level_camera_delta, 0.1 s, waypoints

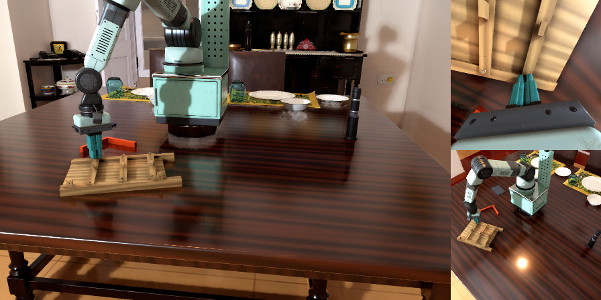R -388 389 1071, -1 100 -1, -78 -1 -63, 6. Camera 429, 0 33 94, 100 -1 0

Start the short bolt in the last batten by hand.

R501501500499568500497
